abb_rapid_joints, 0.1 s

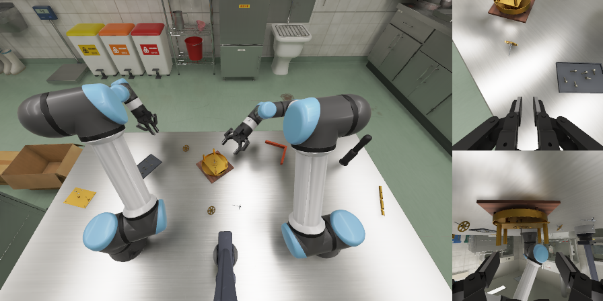R joints 10 33 94 78 41 36, 491 -28 104, -61 66 -43, -75 -66 3, 85. L joints -19 28 89 89 74 31, 625 407 105, -34 -42 -84, -81 59 4, 18. Camera -86 -1 856, 60 -1 -80, -2 -100 0
T_ROB_R: MoveAbsJ [9.5,32.9,94.3,78.4,41.0,35.8], vmax, fine, tool0;
T_ROB_R: g_MoveTo 84.9;
T_ROB_L: MoveAbsJ [-19.4,28.5,89.0,88.9,74.0,31.1], vmax, fine, tool0;
T_ROB_L: g_MoveTo 18.3;

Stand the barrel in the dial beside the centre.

T_ROB_R: MoveAbsJ [7.4,35.4,94.9,77.3,37.0,31.5], vmax, fine, tool0;
T_ROB_L: MoveAbsJ [-22.4,25.8,90.8,94.3,77.4,33.9], vmax, fine, tool0;
